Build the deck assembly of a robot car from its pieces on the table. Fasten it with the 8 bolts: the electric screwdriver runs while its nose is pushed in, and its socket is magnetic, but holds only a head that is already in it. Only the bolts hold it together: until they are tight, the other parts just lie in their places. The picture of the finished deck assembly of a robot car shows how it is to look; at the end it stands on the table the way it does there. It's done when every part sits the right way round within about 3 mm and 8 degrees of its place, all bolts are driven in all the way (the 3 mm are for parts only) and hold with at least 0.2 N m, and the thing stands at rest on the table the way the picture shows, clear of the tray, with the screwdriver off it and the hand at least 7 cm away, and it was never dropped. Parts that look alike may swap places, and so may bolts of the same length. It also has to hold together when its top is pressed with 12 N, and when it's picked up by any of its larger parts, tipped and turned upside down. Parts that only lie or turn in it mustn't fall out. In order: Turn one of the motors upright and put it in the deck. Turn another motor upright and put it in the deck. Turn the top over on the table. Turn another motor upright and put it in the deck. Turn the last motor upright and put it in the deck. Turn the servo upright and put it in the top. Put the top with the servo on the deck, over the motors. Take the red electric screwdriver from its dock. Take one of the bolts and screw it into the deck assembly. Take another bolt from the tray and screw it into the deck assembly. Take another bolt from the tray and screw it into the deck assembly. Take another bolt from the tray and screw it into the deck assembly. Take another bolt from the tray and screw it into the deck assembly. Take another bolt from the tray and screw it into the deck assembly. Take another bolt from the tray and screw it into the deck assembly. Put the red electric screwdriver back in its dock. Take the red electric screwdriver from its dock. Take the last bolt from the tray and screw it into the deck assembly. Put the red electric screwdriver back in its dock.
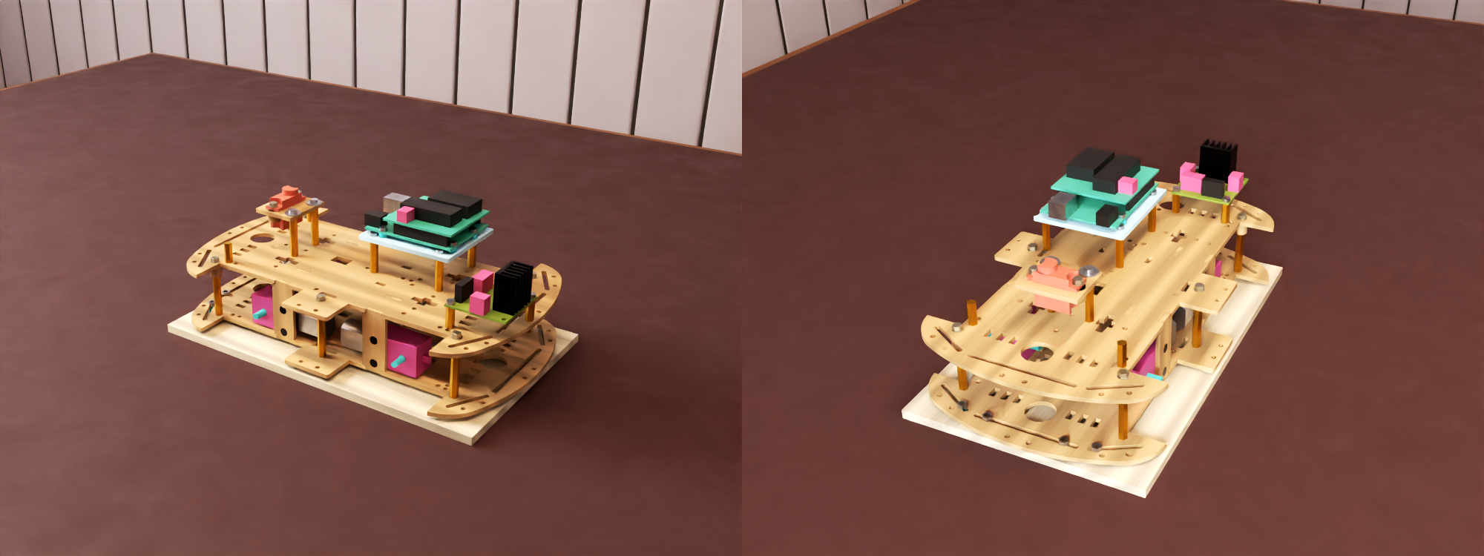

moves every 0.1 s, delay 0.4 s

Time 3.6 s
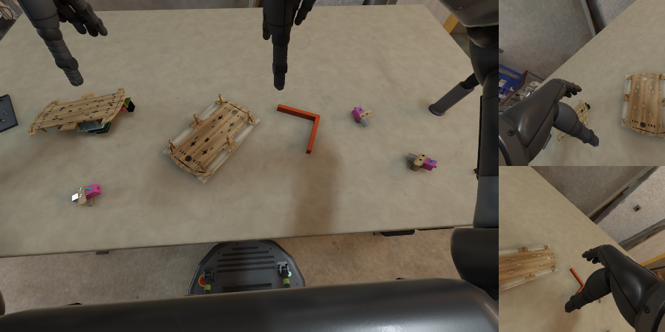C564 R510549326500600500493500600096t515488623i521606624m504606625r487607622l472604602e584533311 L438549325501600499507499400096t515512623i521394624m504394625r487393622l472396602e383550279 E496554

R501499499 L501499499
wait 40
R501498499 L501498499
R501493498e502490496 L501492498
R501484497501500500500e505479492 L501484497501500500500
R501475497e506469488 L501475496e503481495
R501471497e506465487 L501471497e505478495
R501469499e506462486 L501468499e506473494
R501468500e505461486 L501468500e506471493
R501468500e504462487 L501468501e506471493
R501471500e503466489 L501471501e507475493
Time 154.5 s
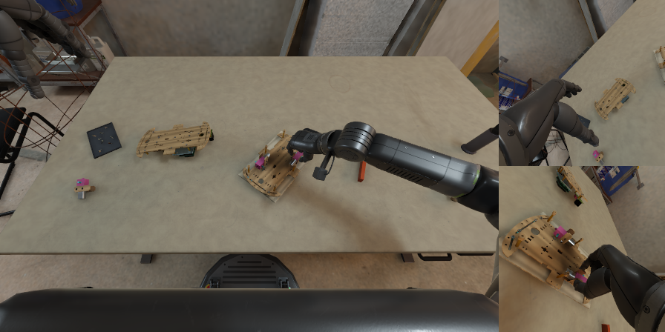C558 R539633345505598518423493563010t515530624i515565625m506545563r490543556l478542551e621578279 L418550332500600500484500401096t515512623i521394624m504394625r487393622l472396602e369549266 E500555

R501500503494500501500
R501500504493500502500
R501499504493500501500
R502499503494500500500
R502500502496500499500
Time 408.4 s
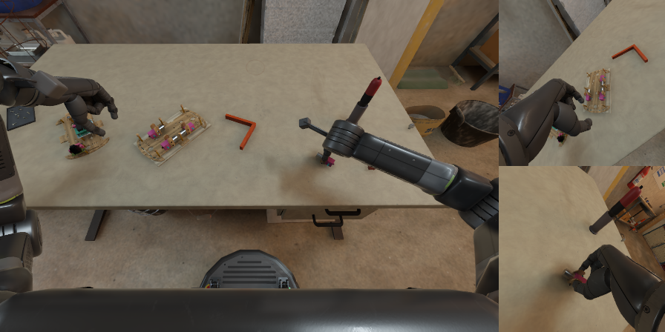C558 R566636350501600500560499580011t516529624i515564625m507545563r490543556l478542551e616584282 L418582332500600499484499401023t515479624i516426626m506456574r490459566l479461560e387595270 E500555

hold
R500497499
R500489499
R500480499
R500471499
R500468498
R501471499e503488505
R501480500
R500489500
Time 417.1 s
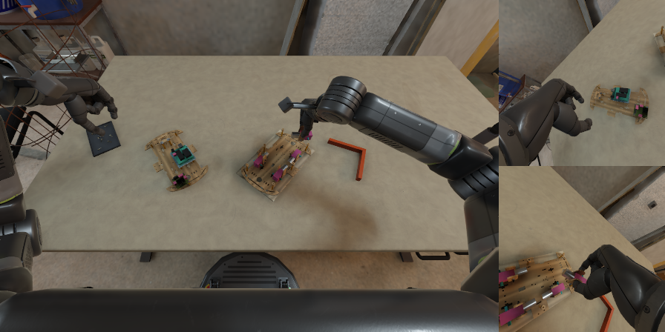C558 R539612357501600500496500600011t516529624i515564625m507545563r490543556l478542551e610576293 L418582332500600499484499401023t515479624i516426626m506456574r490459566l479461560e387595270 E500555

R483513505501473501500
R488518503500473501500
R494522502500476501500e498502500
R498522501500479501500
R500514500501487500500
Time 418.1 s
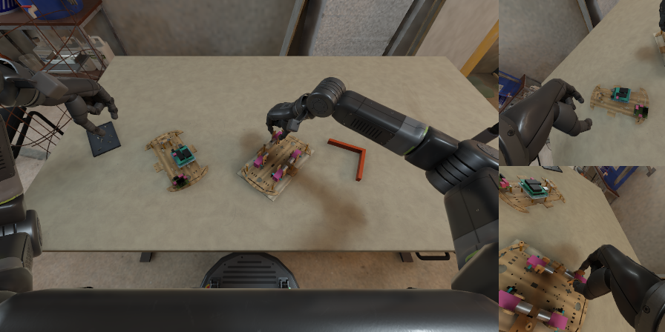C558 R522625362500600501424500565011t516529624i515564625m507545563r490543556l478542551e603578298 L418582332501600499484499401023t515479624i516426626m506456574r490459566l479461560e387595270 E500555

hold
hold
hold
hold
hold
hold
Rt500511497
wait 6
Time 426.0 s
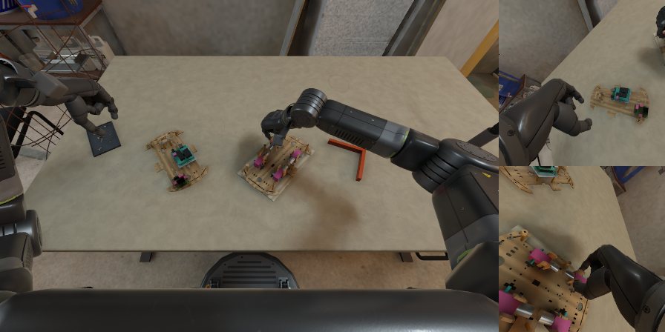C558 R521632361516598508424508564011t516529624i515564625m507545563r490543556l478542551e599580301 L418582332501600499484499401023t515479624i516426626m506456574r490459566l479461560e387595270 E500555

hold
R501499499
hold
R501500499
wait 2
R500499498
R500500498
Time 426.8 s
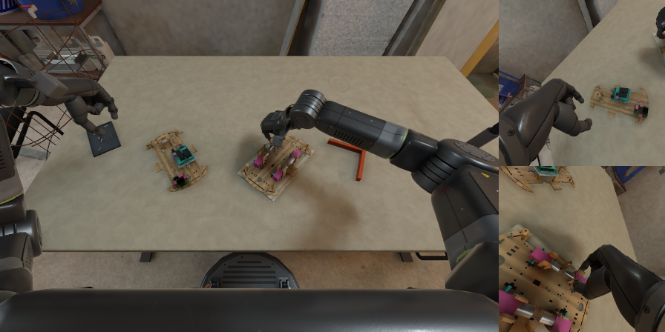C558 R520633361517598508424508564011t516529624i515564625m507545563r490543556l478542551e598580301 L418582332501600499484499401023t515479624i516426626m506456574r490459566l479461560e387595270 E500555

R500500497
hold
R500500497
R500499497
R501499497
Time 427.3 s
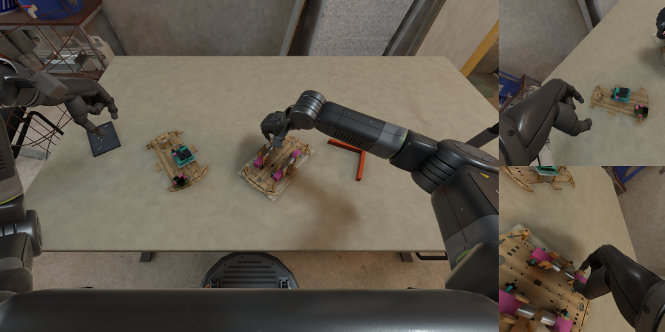C558 R520633361517598508424508564011t516529624i515564625m507545563r490543556l478542551e598580300 L418582332501600499484499401023t515479624i516426626m506456574r490459566l479461560e387595270 E500555

R501499497
R502499498499500501500
R503500499498500503500
R504500500498500505500
R504499500498500507500
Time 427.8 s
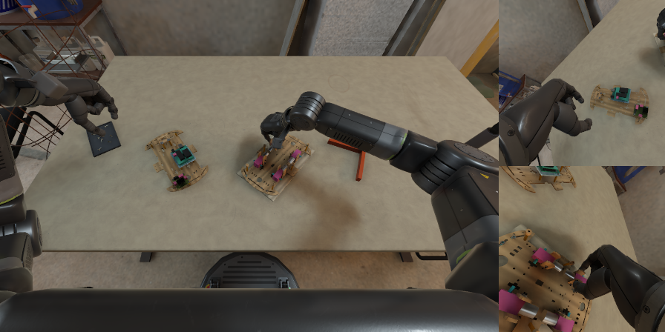C558 R520633360517598508424508564011t515529624i515564625m507545563r490543556l478542551e598580300 L418582332501600499484499401023t515479624i516426626m506456574r490459566l479461560e387595270 E500555

R505500501498500507500
R505500501499500506500
R503499501500500505500
R502499501500500504500
R502499501
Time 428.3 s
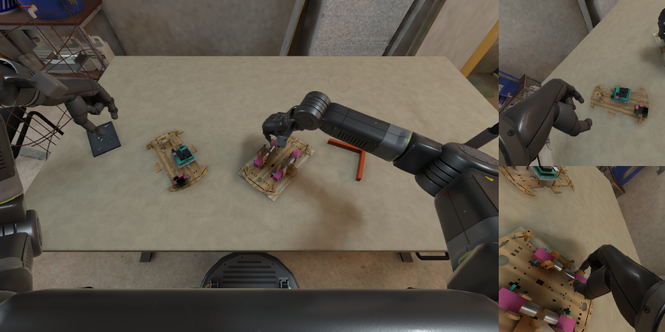C558 R521633360510599505423505564011t515529624i515564625m507545563r490543556l478542551e600581299 L418582332501600499484499401023t515479624i516426626m506456574r490459566l479461560e387595270 E500555

R502499501
R501499500
R501499499
R500500498
hold
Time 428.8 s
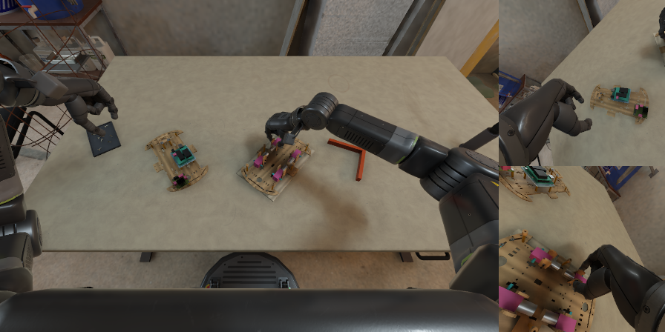C558 R522634361503600504423500564011t515529624i515564625m507545563r490543556l478542551e602582297 L418582332501600499484499401023t515479624i516426626m506456574r490459566l479461560e387595270 E500555

R500499498
hold
Rt502510498
hold
hold
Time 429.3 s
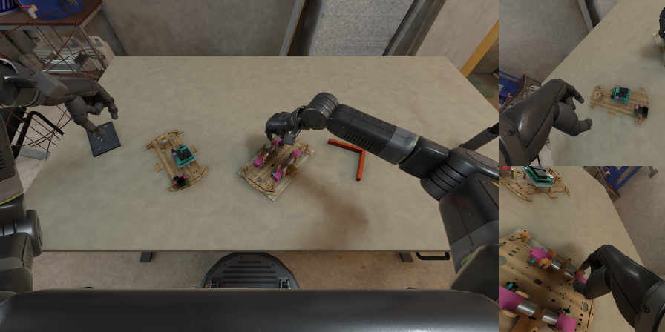C558 R522634361503600504423499564010t515529624i515564625m507545563r490543556l478542551e602582297 L418582332501600499484499401023t515479624i516426626m506456574r490459566l479461560e387595270 E500555

hold
Re486540486
hold
R502501499t501511497
hold
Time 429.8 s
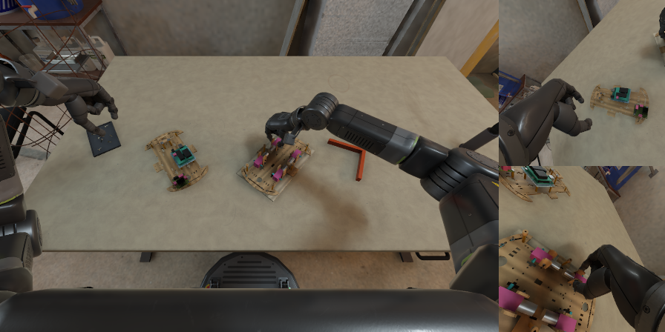C558 R522633361503600504423499564011t516529624i515564625m507545563r490543556l478542551e602582297 L418582332501600499484499401023t515479624i516426626m506456574r490459566l479461560e387595270 E500555

hold
hold
hold
hold
hold
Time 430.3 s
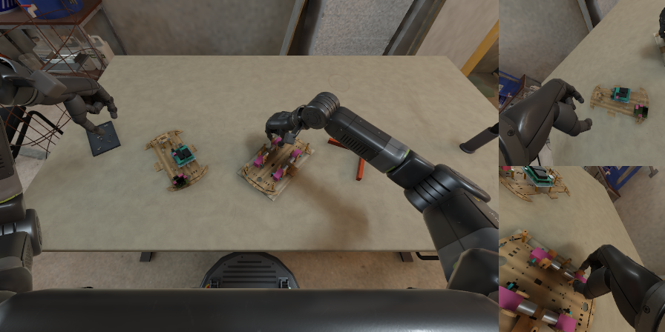C558 R522633361503600504423500564011t516529624i515564625m507545563r490543556l478542551e599591293 L418582332501600499484499401023t515479624i516426626m506456574r490459566l479461560e387595270 E500555

hold
hold
hold
hold
Rt500510497
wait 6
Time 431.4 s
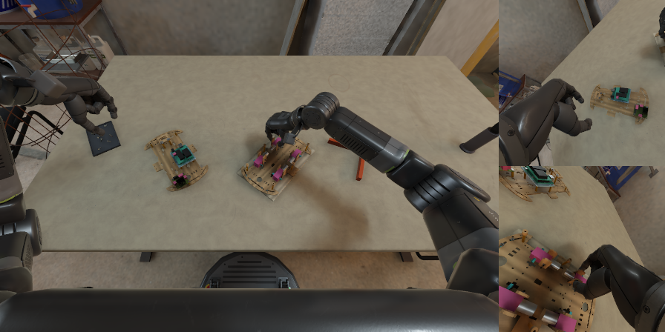C558 R522633361503600504423500564011t515529624i515564625m507545563r490543556l478542551e599591293 L418582332501600499484499401023t515479624i516426626m506456574r490459566l479461560e387595270 E500555

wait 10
Rt501511497
hold
hold
hold
hold
hold
hold
Rt501508498i501491498
Rt500503499i500497499
Rt500499500i500501500
Rt500499500
Rt500498500i500502500
Rt500498500i500502500
Rt500495500i500505500m500500501r500500501l500500501
Rt500495500i500506500m500499505r500500503l500498503
Ri500505500m500499506r500499503l501497504
Rt500498500m500500506r500498506l500499504
Rm499500506l500500503
Rm499500505r500500504l500500503
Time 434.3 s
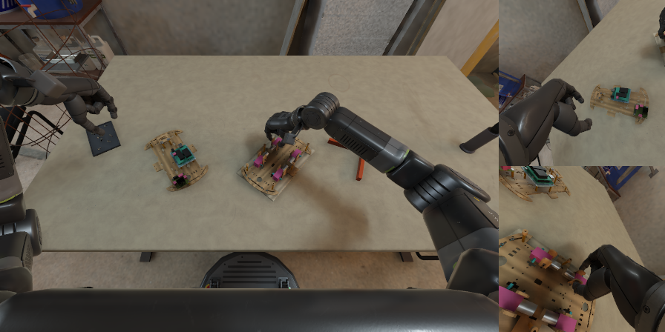C558 R522633361503600504423500564017t515525624i515568625m507545563r490543556l478542551e599591293 L418582332501600499484499401023t515479624i516426626m506456574r490459566l479461560e387595270 E500555

Rr500500502
Rr500500502
Rm500500501l501500501
Rr500500501
hold
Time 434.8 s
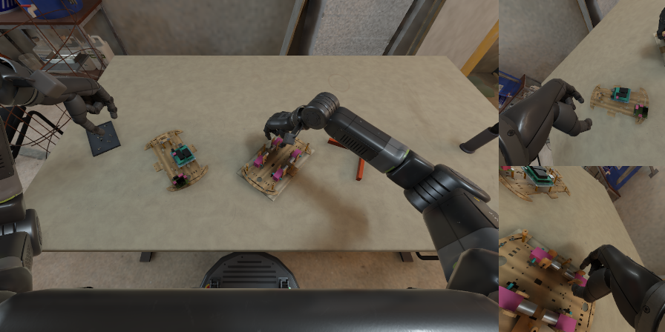C558 R522633361503600504423500564022t515521624i515573625m506544572r490541563l478540557e599591293 L418582332501600499484499401023t515479624i516426626m506456574r490459566l479461560e387595270 E500555

R501495499l500499501
R501485499
R501476499
R500470499
R500470499
R501475499
R501483499
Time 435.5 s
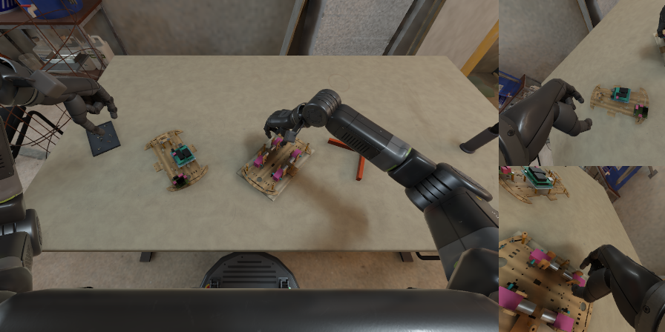C558 R522630361503600504423499564023t515521624i515573625m506543574r490541566l479539560e599590293 L418582332501600499484499401023t515479624i516426626m506456574r490459566l479461560e387595270 E500555

R501491498
hold
hold
hold
hold
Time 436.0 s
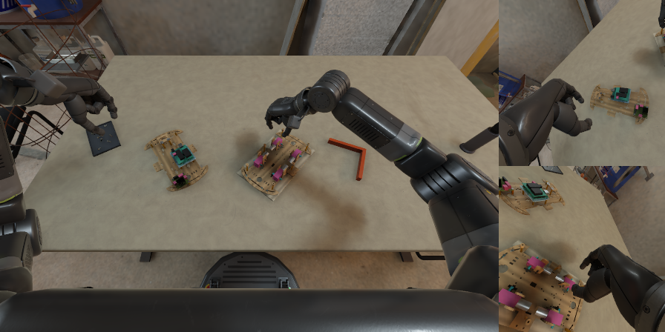C558 R522618361503600504423500564023t515521624i515573625m506543574r490541566l479539560e600586296 L418582332501600499484499401023t515479624i516426626m506456574r490459566l479461560e387595270 E500555

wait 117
B499494494
B497481479
B493466463
B490455452
B490450448
B491454451
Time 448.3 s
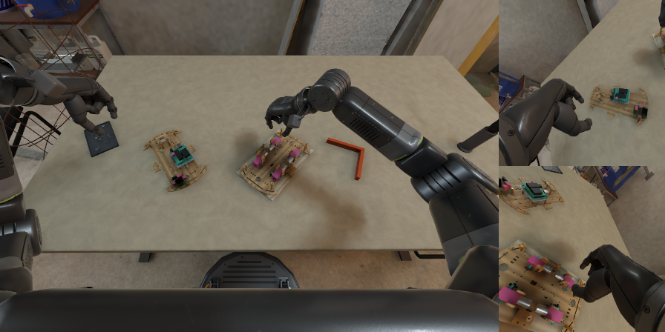C558 R523618360503600504423500564023t515521624i515573625m506543574r490541566l479539560e600586297 L418582332501600499484500401023t515479624i516426626m506456574r490459566l479461560e387595269 E500555

B493465462
B496480478
B499490489
B501485484
B501471468
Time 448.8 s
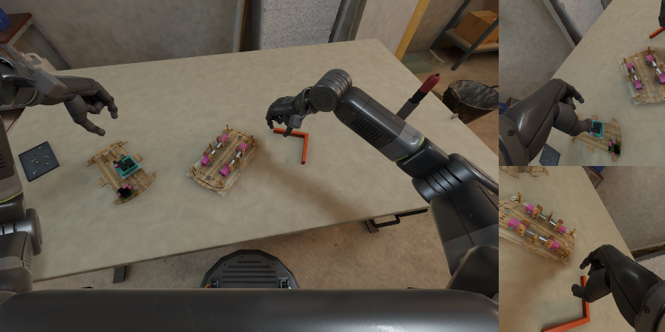C558 R521618360502600504423499564023t515521624i515573625m506543574r490541566l479539560e595586297 L417581331500600499484499401023t515479624i516426626m506456574r490459566l479461560e382594269 E500555

B501457454
B501450448
B501452451
B500460459
B500476474
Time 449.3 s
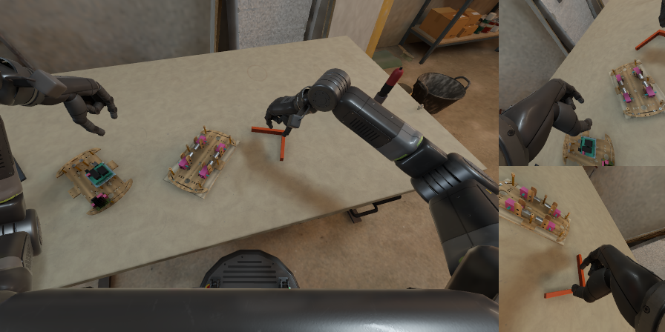C558 R524618360504600504423500564023t515521624i515573625m506543574r490541566l479539560e600586298 L419583332502600499484499401023t515479624i516426626m506456574r490459566l479461560e387595268 E500555

hold
hold
hold
hold
hold
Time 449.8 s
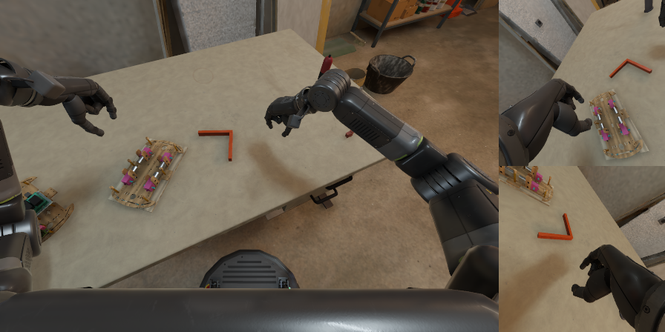C558 R521618360502600504423499564023t515521624i515573625m506543574r490541566l479539560e597586296 L417581331500600499484499401023t515479624i516426626m506456574r490459566l479461560e383595269 E500555

hold
hold
hold
hold
hold
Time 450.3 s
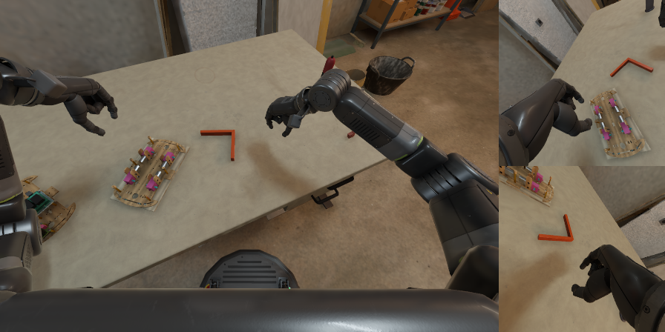C558 R522618360503600504423500564023t515521624i515573625m506543574r490541566l479539560e600586296 L418582332500600499484499401023t515479624i516426626m506456574r490459566l479461560e387595270 E500555

hold
hold
hold
hold
hold
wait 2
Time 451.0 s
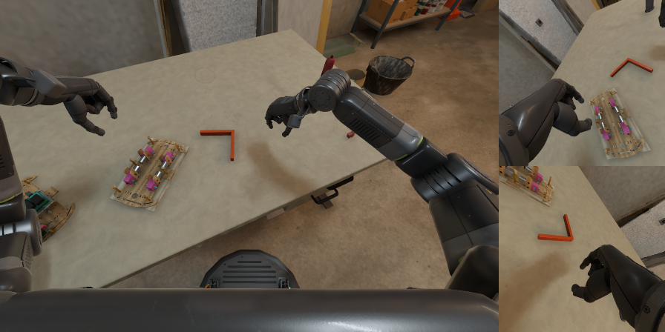C558 R522618360503600504423500564023t515521624i515573625m506543574r490541566l479539560e600586296 L418582332501600499484499401023t515479624i516426626m506456574r490459566l479461560e387595270 E500555

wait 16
Rt500499501i500501501m500500501
Rt500493502i501509502m500501508
Rt500482502i501519501m499512532
Rt500474499i504525499m498540547
Rt500476497i506520497m498554537
Rt500485497i507512497m501547516
Rm502526502
Rm502511500
Rt500499500
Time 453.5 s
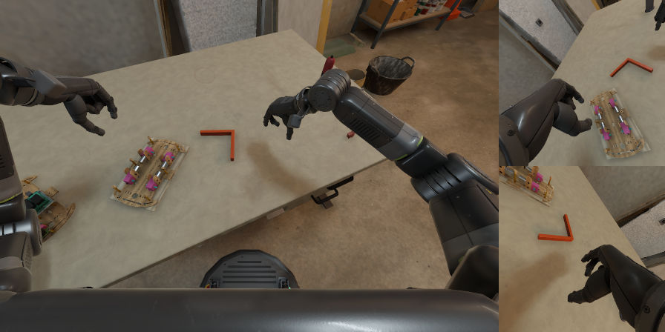C558 R522618360503600504423500564070t515499625i518598626m504569618r490541566l479539560e600586296 L418582332501600499484499401023t515479624i516426626m506456574r490459566l479461560e387595270 E500555

hold
R504500499501501499500t500503501i500501500m500497500
R515502501504503496500t500507502m500498500
R529505503506505491500t500516504i500497501m500494501r500500498l500501498
R541507505509507487500t501528503i499490502m500489501r500500497l501500497
R549509505511509485500t501526502i499489503m500488501r500500497l501501497
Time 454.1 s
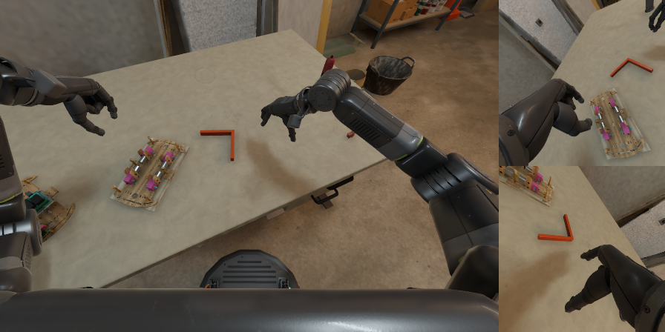C558 R522618360503600504423500564096t515488623i524601626m506606625r490541566l479539560e600586296 L418582332501600499484499401023t515479624i516426626m506456574r490459566l479461560e387595270 E500555

R552511505513510484500t501530497i499486502m500486500r500500497l501501497
R552511505513510483500t501520496i500489500m500489499r500500497
R553510506513510483500t502525489i500477496m500475494r500500497l500500498
R553510507512509483500t499485499i501515497m500498499r500500505l500499504
R553509508512510483500i501516498m500500501l500499505
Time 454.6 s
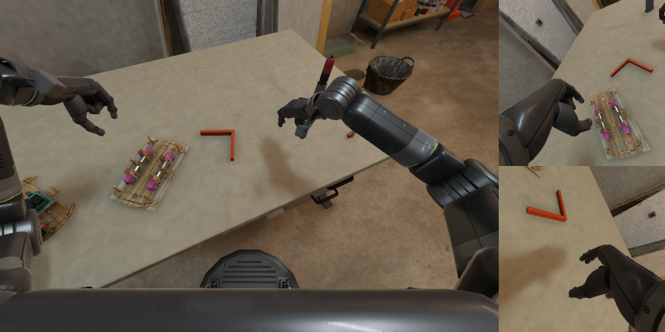C558 R538621363520597515430503572063t516515627i523593628m506594626r490541563l479539557e607585291 L418582332501600499484499401023t515479624i516426626m506456574r490459566l479461560e387595270 E500555

R552509508512510483500t498485504i501493499m500497502
R552509506512510483500i500480499e510500487
R549509505512509485500i500505499m500499500
R539507505510507488500t500504500i500511499m500497500
R528506503507505491500i500503499m500495500
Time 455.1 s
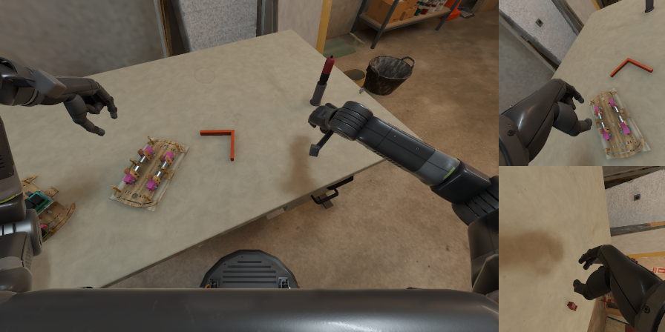C558 R566627368550582529445504583046t516524623i523591627m506579625r490540565l479539558e615585282 L418582332501600499484499401023t515479624i516426626m506456574r490459566l479461560e387595270 E500555

R514502502i500489500m500495500
R505500500501501498500i500488500
Ri500488500
Rt500505499i500501500m500498499
Rt501511497i499500499m500495498r500500498l500500498
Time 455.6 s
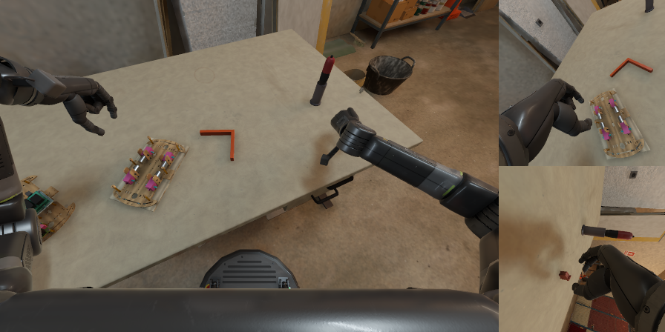C558 R589630372571562533458500591038t515525625i524585625m506571626r490541566l479539560e618586277 L418581332500600499484499401023t515479624i516426626m506456574r490459566l479461560e386594270 E500555

Rt500499500i500496500m501500500r500499500l500501500
Ri500494500m500502501r500500501l500500501
Rl500500501
hold
hold
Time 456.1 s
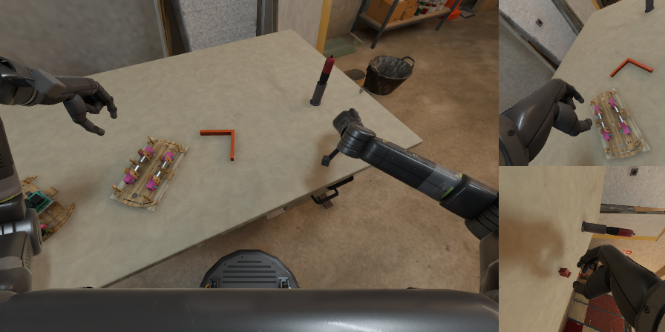C558 R590631372573560533459500591025t515530624i524574625m506566624r490541565l479539559e618586276 L418581332500600499484499401023t515479624i516426626m506456574r490459566l479461560e386594270 E500555

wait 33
Rt500498501i500503501m500499499
Rt500488502i499514503m499488491
Rt500476501i497526501m499477472
Rt500469498i493530497m500479460
Rt500474497i494522496m501490464
Ri495511497m501500480
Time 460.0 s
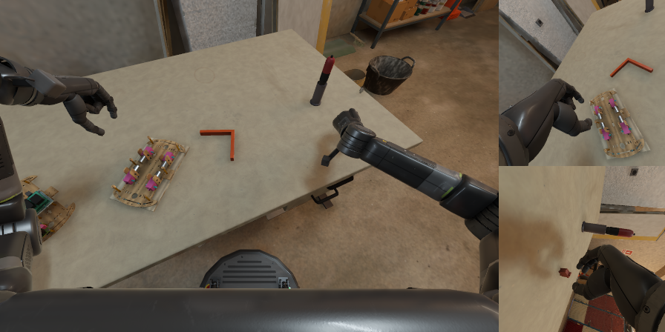C558 R590631372573560533459500591030t515524625i524570626m506567624r490540566l479539560e618586276 L418581332500600499484499401023t515479624i516426626m506456574r490459566l479461560e386594270 E500555

Rm501500491
Rm500500497
hold
hold
R502499501498500505500t500506501i500496501
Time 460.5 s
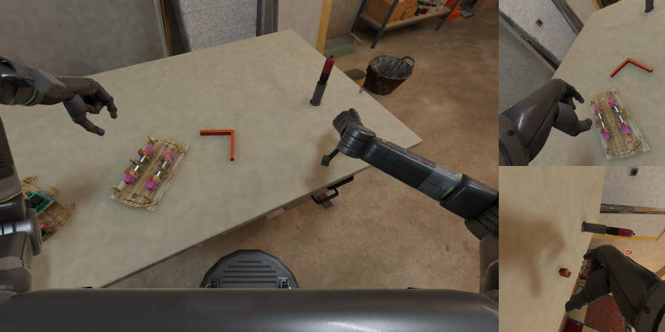C558 R590631372573560533459499591071t515488623i516605624m506544577r490540566l479539560e618586276 L418581332500600499484499401023t515479624i516426626m506456574r490459566l479461560e386594270 E500555

R508498504493501516500
R513496506489501526500t500509501i500492501
R515496506488501531500t500507501i500493501
R514496506488501532500t500510500i500490500
R514496507487501532500t500503501i500497501
R514497508487501531500t500512501i500488501m500500498r500500498l500500498
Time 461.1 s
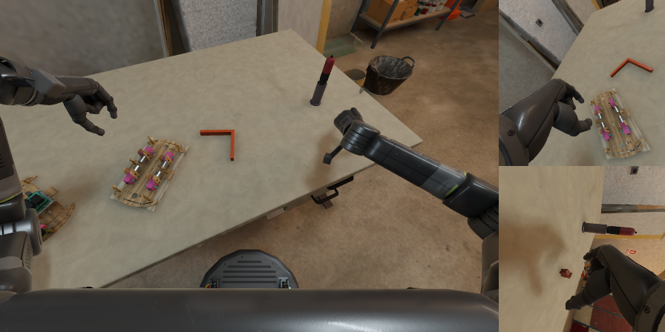C558 R591631372567568530459500591065t515492624i515602625m506544575r490540566l479539560e619585276 L418581332500600499484499401023t515479624i516426626m506456574r490459566l479461560e387594270 E500555

R513498508488502531500t501527498i501473498m500500497r500500497
R513499507488502532500t502527497i502473497m500500497r500500497l501500497
R514499507487501532500t503539488i504464488m500500497r500500497
R512499506489501529500t502527491i503475491m500500497r500500497l501501497
R509500505491501523500t502524490i503478490m500500497r500500497
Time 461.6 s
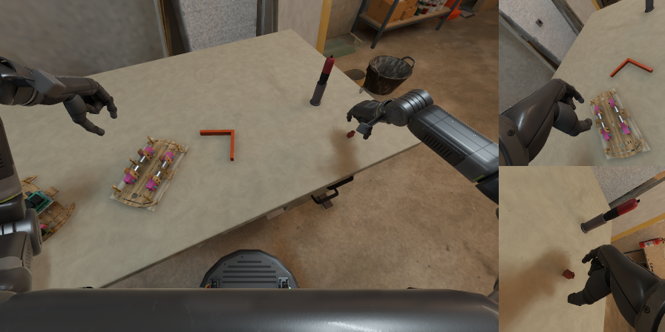C558 R596630375522597510461499592048t515504625i515590626m506544574r490541566l479539559e623577276 L418581332500600499484500401023t515479624i516426626m506456574r490459566l479461560e386594270 E500555

R508500503493500518500t501514495i502487495m500500497r500500497l500500498
R507500503494500515500t498485506i497515506m500500506r500500505l500499504
R505500502495501512500t498485505i497515505m500500506
R502500500497501507500m500500505
R501499499t500494501i498505501l500500502
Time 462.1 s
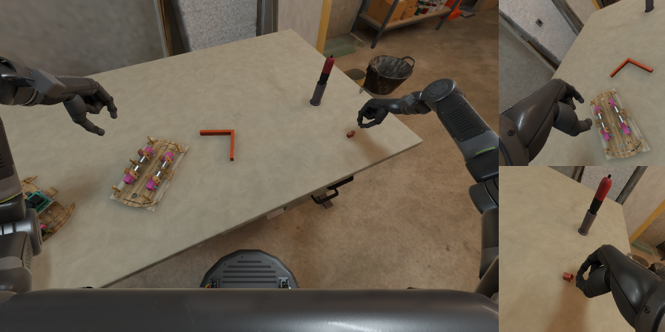C558 R601630378472595490464500593000t517542619i518552620m506544569r490540561l479540555e616578285 L418581332500600499484499401023t515479624i516426626m506456574r490459566l479461560e386594270 E500555

hold
hold
hold
hold
hold
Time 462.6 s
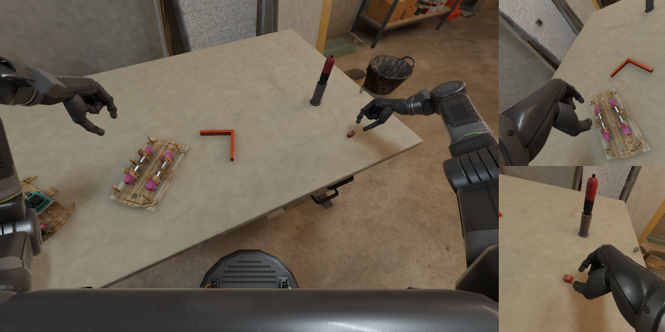C558 R602630379455588483465500594012t515528624i516566625m506544574r490540566l479539559e607576295 L418581331500600499484499401023t515479624i516426626m506456574r490459566l479461560e386594270 E500555

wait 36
R495504498500499500500
R490511495
R487516495500499500500
R488516495
R488515497
